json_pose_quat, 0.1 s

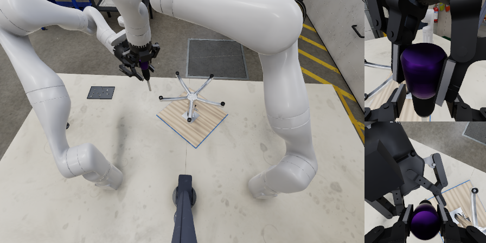R 446 188 1109, 30 15 -94, 43 -90 0, 37. L 446 190 1053, -53 -76 -38, -82 57 0, 59. Camera -93 4 1570, 51 3 -86, 6 -100 0
{"right": {"position": [0.446, 0.188, 1.109], "rotation": [0.039, -0.961, -0.217, -0.167], "gripper": 0.037}, "left": {"position": [0.446, 0.190, 1.053], "rotation": [0.494, 0.385, -0.735, 0.260], "gripper": 0.059}}

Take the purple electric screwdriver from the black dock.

{"right": {"position": [0.446, 0.188, 1.110], "gripper": 0.027}, "left": {"position": [0.450, 0.196, 1.056]}}
